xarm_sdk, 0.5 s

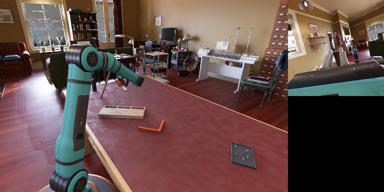R 738 154 278, -3 94 34, 100 3 0, 20. Base. Camera -353 -579 578, 85 36 -38, 39 -92 0
arm.set_servo_cartesian([737.6, 153.8, 278.1, -0.4, -70.0, -87.8])
arm.set_gripper_position(153)
base.move(0.0, 0.0, 0.0)

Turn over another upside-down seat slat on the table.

arm.set_servo_cartesian([742.9, 44.6, 236.0, -0.4, -84.6, -87.8])
arm.set_gripper_position(109)
